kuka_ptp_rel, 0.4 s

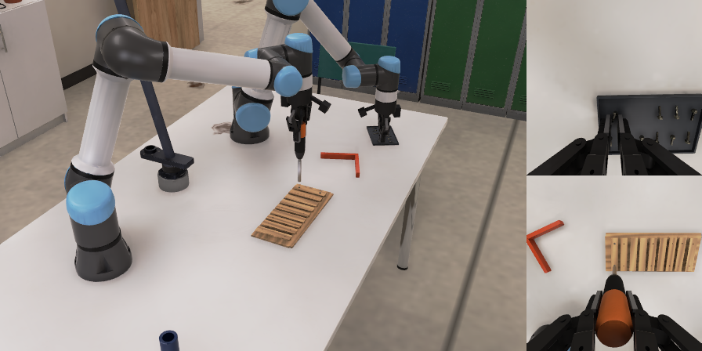R joints 47 21 85 106 90 48, 392 135 218, 2 1 -100, -2 -100 -1, 33. L joints -34 17 123 140 90 -7, 533 576 28, 0 1 -100, -45 89 1, 8. Camera 1014 -1300 1013, -40 76 -52, 89 45 -2

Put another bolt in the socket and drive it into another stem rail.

R: GRIP(14.7)
L: PTP_REL {A1 0.22, A2 -0.21, A3 0.42, A4 0.21, A5 0.00, A6 0.23}
L: GRIP(9.0)
